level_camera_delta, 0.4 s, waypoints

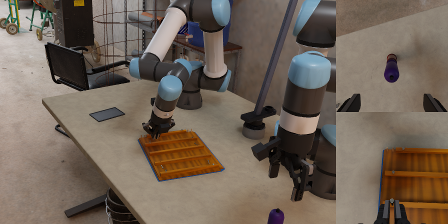R -20 677 1236, -16 88 44, 94 0 35, 6. L 286 493 683, 0 100 0, -30 0 95, 84. Camera 1547, 2 43 90, 100 -4 0

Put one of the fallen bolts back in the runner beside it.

R504501489529503510494 L500500500500500500500
